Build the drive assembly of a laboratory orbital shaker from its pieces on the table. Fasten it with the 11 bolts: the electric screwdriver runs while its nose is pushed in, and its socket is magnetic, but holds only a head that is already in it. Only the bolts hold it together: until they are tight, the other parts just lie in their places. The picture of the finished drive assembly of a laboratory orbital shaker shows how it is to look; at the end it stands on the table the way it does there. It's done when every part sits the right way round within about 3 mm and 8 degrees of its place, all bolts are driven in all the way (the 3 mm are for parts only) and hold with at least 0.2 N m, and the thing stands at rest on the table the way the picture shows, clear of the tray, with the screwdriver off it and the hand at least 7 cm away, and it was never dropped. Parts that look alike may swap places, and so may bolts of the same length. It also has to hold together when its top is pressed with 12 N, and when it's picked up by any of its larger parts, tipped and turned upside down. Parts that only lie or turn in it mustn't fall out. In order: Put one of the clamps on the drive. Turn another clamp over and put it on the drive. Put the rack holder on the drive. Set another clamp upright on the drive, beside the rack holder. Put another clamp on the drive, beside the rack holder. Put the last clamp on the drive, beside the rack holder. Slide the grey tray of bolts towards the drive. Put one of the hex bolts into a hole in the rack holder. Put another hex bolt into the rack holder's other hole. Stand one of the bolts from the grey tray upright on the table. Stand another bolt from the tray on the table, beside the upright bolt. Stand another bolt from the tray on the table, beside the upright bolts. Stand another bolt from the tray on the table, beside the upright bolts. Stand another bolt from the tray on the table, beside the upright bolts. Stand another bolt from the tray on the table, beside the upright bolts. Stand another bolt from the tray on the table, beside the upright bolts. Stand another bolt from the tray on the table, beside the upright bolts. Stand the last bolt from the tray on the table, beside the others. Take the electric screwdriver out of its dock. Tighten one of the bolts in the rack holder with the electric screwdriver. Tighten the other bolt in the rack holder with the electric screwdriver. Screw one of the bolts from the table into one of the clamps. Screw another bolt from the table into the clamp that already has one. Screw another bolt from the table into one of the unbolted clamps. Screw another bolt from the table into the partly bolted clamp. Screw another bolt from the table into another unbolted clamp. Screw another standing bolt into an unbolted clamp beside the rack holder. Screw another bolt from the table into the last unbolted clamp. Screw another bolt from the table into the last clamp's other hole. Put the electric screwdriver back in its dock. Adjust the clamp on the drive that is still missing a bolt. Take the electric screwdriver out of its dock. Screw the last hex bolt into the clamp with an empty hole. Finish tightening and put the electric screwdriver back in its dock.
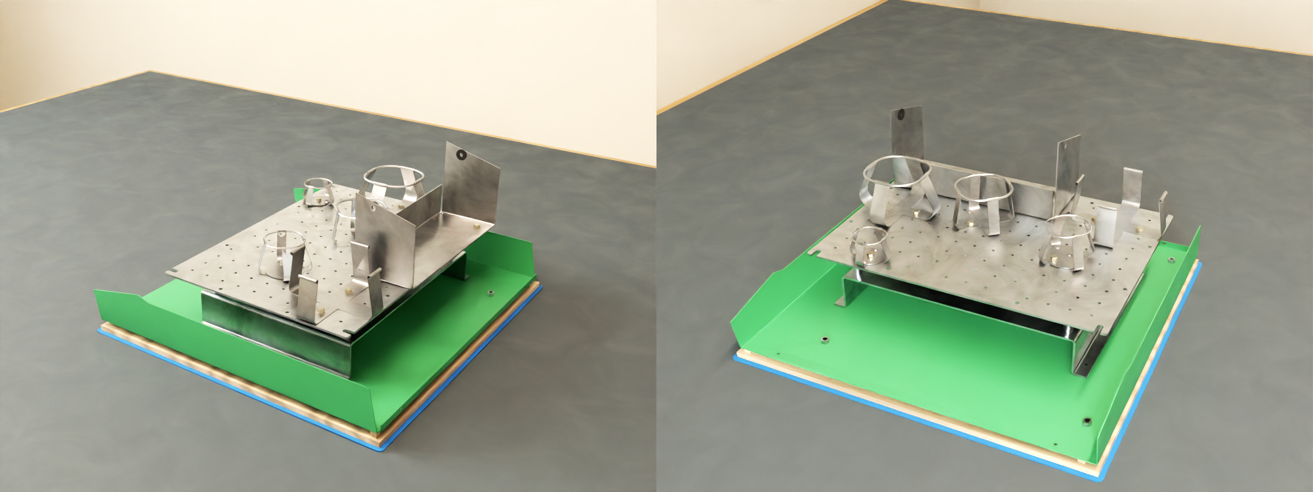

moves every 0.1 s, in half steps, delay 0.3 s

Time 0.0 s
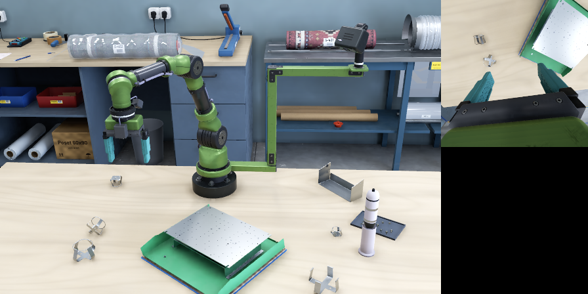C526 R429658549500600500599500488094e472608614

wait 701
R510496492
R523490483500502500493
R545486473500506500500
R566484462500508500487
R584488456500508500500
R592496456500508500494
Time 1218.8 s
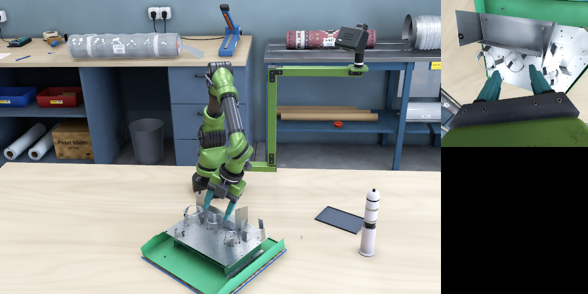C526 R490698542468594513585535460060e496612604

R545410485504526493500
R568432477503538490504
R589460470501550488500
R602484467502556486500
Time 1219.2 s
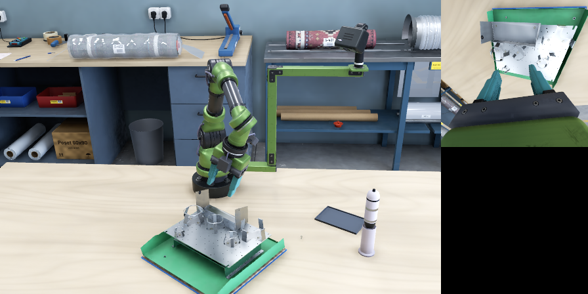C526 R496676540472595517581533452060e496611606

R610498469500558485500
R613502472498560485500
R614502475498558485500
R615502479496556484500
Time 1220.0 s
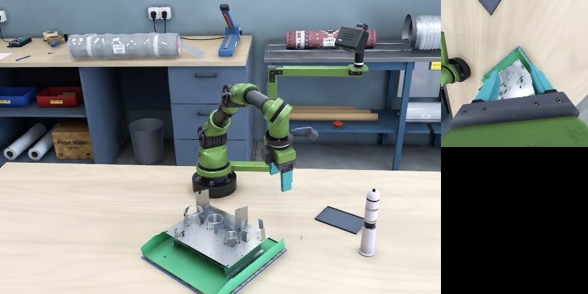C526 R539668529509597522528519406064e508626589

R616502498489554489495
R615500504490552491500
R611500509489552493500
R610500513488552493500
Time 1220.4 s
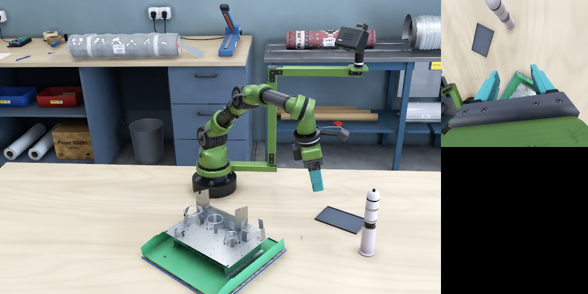C526 R564668527523597509491512401067e516628590

R609502517486552492500
R601510517487548494500
R590522514490540497500e543530509
R570528510492528500500
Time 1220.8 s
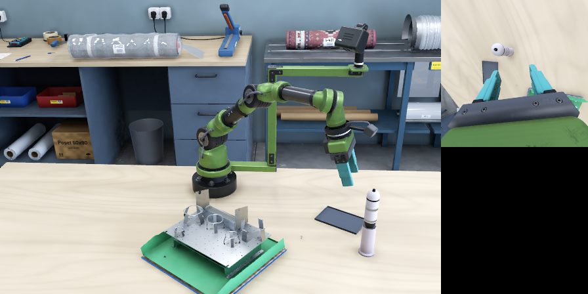C526 R587668530528596492455505411062e526629596

R541532503496516501500
R519528499499506502500
R507516498501502502500
R502504499
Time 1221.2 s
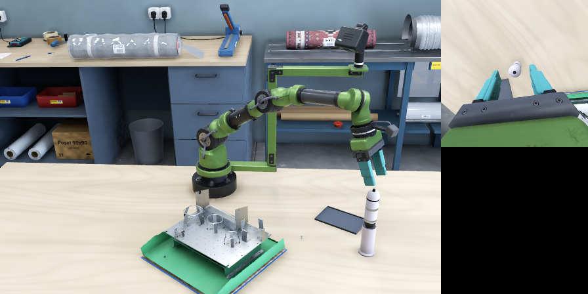C526 R604672533525594478434500425062e535635599

hold
hold
hold
hold
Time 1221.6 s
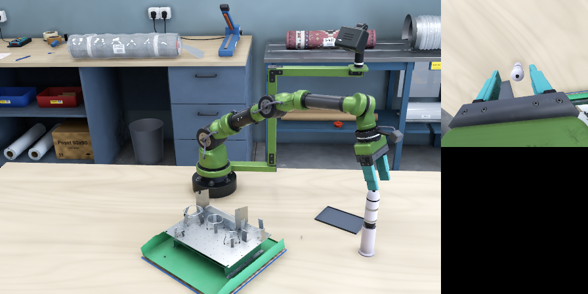C526 R605675532524595478433500426062e538639598

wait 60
R500506500
R498520499
R499536498500500500497
R499552498500500500507
R499564498500500500490
R498568499
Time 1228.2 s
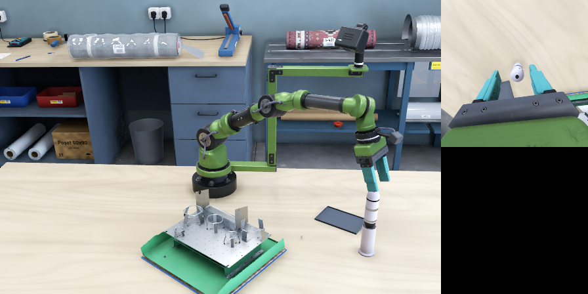C526 R605677532524595478433500426062e537638599

R500562500
R502550501500500500491
R500536500
hold
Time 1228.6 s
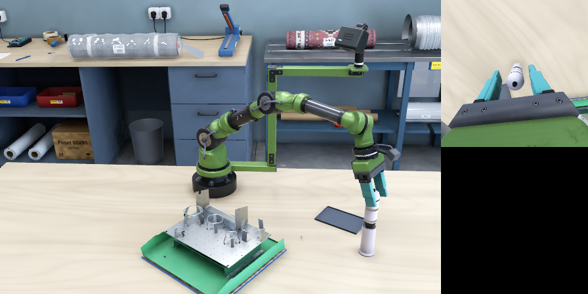C526 R605690532524595478433500426059e537636600

R500504500
hold
hold
hold
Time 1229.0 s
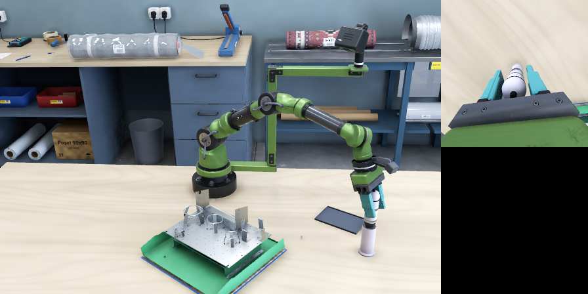C526 R605698532524595478433500426050e538637600

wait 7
R500500500500500500460
R500500500500500500460
R500500500500500500460e493498494
hold
R500500500500500500460
R500500500500500500490
R500500500500500500490
R500500500500500500490
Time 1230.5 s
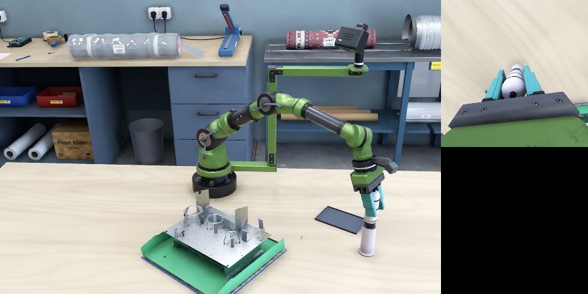C526 R605698532524595478433500426039e537636599

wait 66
R500492500
R500476500
R500450500
R500424500
R498410499499500498500
R496408501
R491422504499498498500
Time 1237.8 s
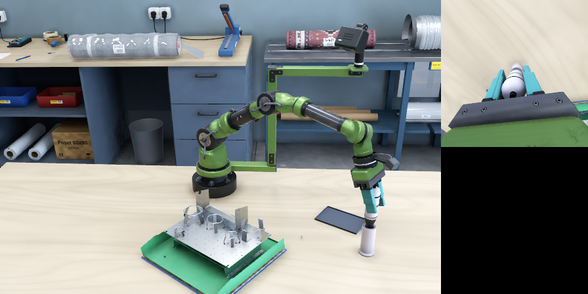C526 R605693532524595478433500426039e537636600

R483448508499494498500
R467476514499488498500
R448502523501480498500
R432522531500472500500
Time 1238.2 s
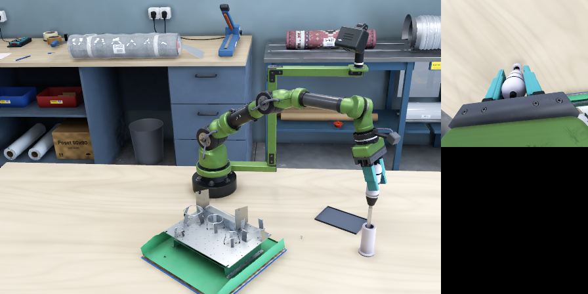C526 R604675532525594478433500425039e535635599

R417532538501466502500
R410534542501464502500
R406536543501462502500
R406536543501462502500
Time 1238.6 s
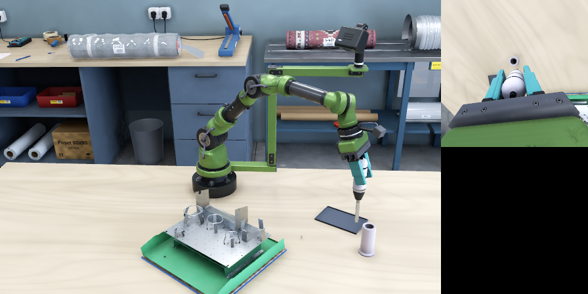C526 R594675537529594481445500417039e525622606

R406536541501462504500
R413536539501464504500
R427538534501468502500
R446540523502478501500
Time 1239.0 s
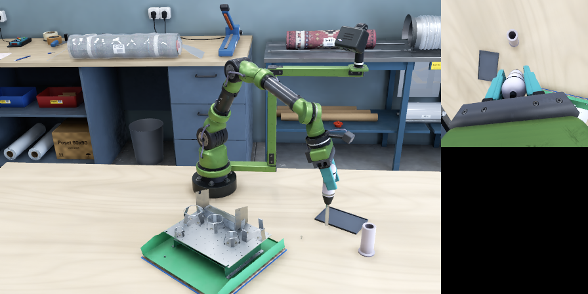C526 R574682546533594490470500405039e510611612

R472540513502488501500
R488530505
R496514501
hold
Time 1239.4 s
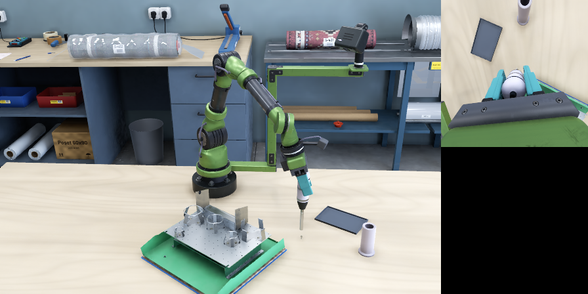C526 R558691553533594497492500400039e502608616

hold
hold
hold
hold
hold
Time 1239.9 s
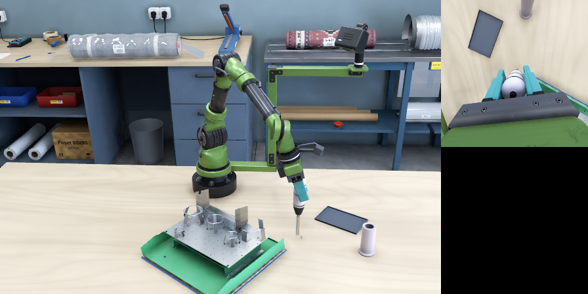C526 R557695553533595498493500400039e502608615

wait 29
R509500498
R519504499498500499500
R519504499
R508500500
hold
hold
hold
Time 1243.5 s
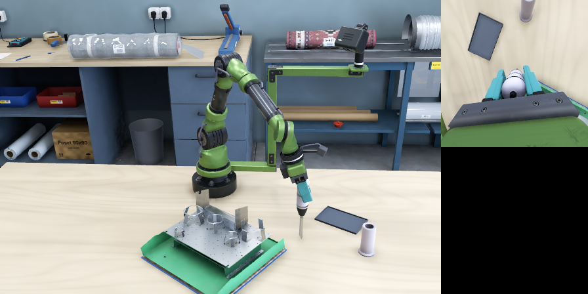C526 R560696553533594498493500400039e504609614

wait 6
R500502500
R500506500
R500506500
hold
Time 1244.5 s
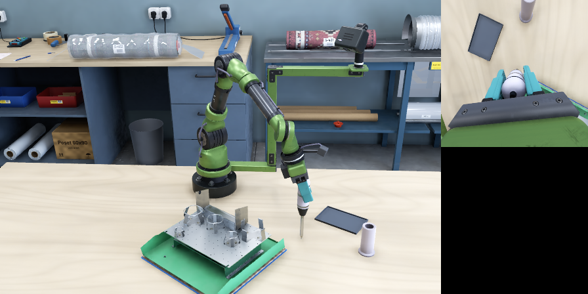C526 R560696553533594497493500400039e504609614

hold
hold
hold
hold
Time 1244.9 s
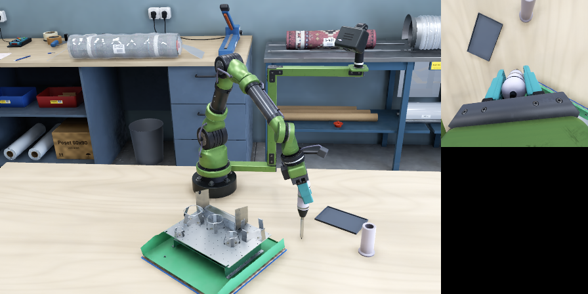C526 R560697553533594497493500400039e504609614

hold
hold
hold
hold
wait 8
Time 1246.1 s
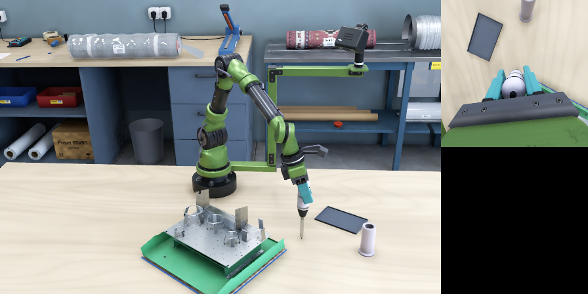C526 R560697553533594497493500400039e504609614

R500490500
R500476500
R498450499
R496424499
R493406496500502500500
R491398494500504500500
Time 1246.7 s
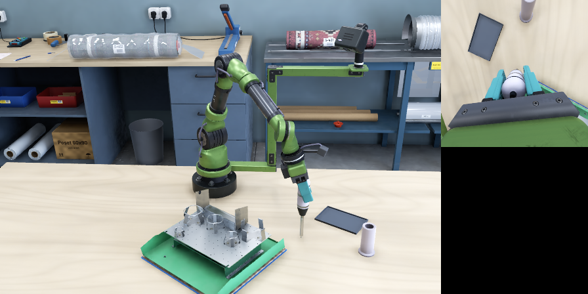C526 R560695553533594498494500400039e503609614

R485398494500506500500
R474402497500506500500
R451418499500510500500
R425446503500518500500
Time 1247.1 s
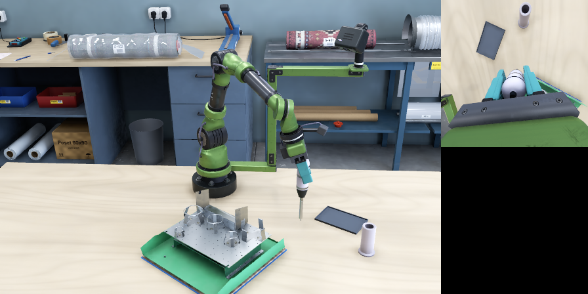C526 R559677553532595497492500400039e500606619

R406472504498522499500
R400488504500524500500
R396496493500528500500
R397500481500530500500
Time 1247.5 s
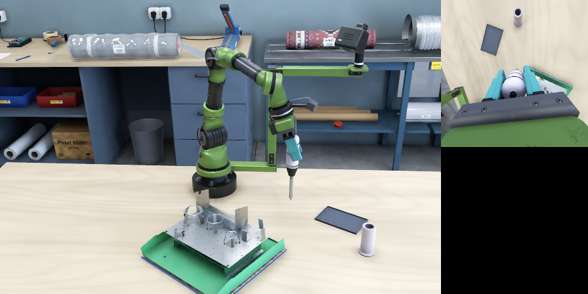C526 R548660552532595494483500401039e495604625

R398500471500532500500
R399498467500532500500
R401500469500532500500
R406500473500530500500
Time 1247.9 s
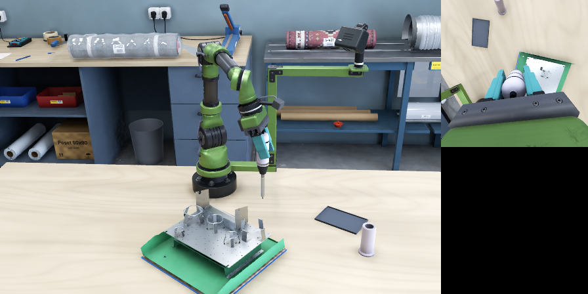C526 R526659551531594487464499407039e488603633

R420510481502526501500
R437524489502522501500
R456544494499514502500
R473560499499508502500
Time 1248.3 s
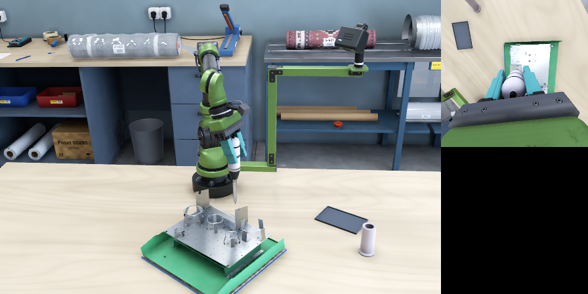C526 R505659545528594481443500418039e487603633

R487562503500504500500
R493550502
R498530501
hold
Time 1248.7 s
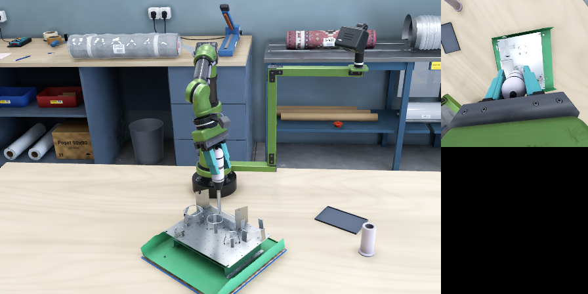C526 R495668543525594478434500425039e486603632

hold
hold
hold
hold
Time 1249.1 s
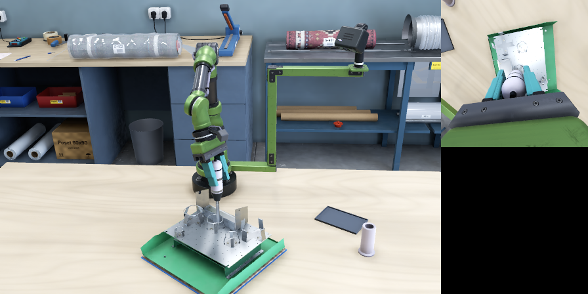C526 R494675543525594478434500425039e486603631

hold
hold
hold
hold
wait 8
